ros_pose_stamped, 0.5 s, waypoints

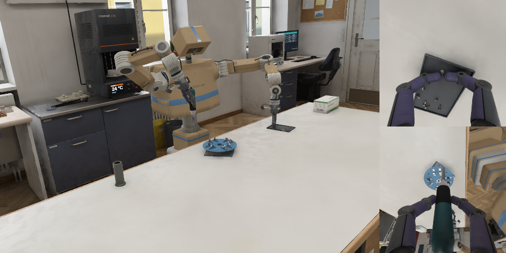R 373 -266 277, 10 40 -91, -97 26 0, 24, tips 0 -19 145, 0 21 146. L 410 352 2, 3 -6 -100, -52 85 -7, 6, tips 0 11 129, 0 -11 131. Base. Camera 1543 -1202 643, -75 58 -31, 63 77 -7
right_pose: {position: {x: 0.3727, y: -0.2664, z: 0.2766}, orientation: {x: -0.596, y: 0.775, z: 0.129, w: 0.165}}
right_gripper: {position: 0.0240}
right_thumb: {thumb_x: 0.0000, thumb_y: -0.0194, thumb_z: 0.1454}
right_index: {index_x: 0.0000, index_y: 0.0212, index_z: 0.1455}
left_pose: {position: {x: 0.4101, y: 0.3523, z: 0.0016}, orientation: {x: -0.271, y: 0.962, z: -0.036, w: 0.008}}
left_gripper: {position: 0.0060}
left_thumb: {thumb_x: 0.0000, thumb_y: 0.0114, thumb_z: 0.1295}
left_index: {index_x: 0.0000, index_y: -0.0112, index_z: 0.1306}
base: {forward: 0.0000, left: 0.0000, turn_left: 0.000}

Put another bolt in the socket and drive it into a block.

right_pose: {position: {x: 0.3726, y: -0.2665, z: 0.2773}, orientation: {x: -0.596, y: 0.775, z: 0.129, w: 0.165}}
right_gripper: {position: 0.0091}
right_thumb: {thumb_x: 0.0000, thumb_y: 0.0074, thumb_z: 0.1329}
right_index: {index_x: 0.0000, index_y: -0.0195, index_z: 0.1208}
left_pose: {position: {x: 0.4101, y: 0.3520, z: -0.0007}, orientation: {x: -0.266, y: 0.963, z: -0.036, w: 0.011}}
left_gripper: {position: 0.0000}
left_thumb: {thumb_x: 0.0000, thumb_y: 0.0061, thumb_z: 0.1305}
left_index: {index_x: 0.0000, index_y: -0.0048, index_z: 0.1307}
base: {forward: 0.0000, left: 0.0002, turn_left: 0.000}
